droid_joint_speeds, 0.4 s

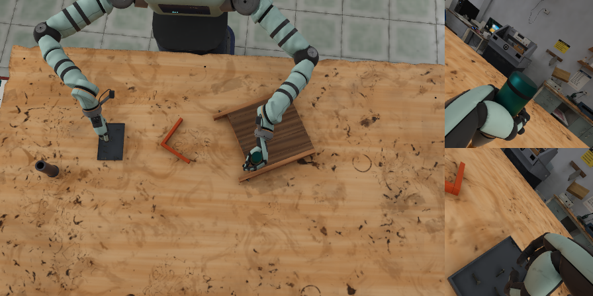R joints 75 77 -44 105 90 -76 56, 635 -268 53, 0 2 -100, 97 23 1, 5, tips 15 26 90, 15 52 91, 6 36 62. L joints 67 66 -32 93 -156 35 -57, 764 246 168, 61 -78 -15, -77 -62 10, 0, tips 15 -43 99, 20 -44 104, 4 -34 99. Torso joints 82. Base. Camera 1035 175 1466, -25 -1 -97, -5 100 1

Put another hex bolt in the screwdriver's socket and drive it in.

[0.05, 0.00, -0.10, 0.17, -0.29, -0.31, 1.08, 0.93, 0.000, 0.000, 0.000, 0.000, 0.000, 0.000, 0.000, 0.000, 0.000, 0.00, 0.00, 0.00, 0.00, 0.00, 0.00, 0.00, 1.00, 0.000, 0.000, 0.000, 0.000, 0.000, 0.000, 0.000, 0.000, 0.000, 0.000, 0.000, 0.000, 0.000]
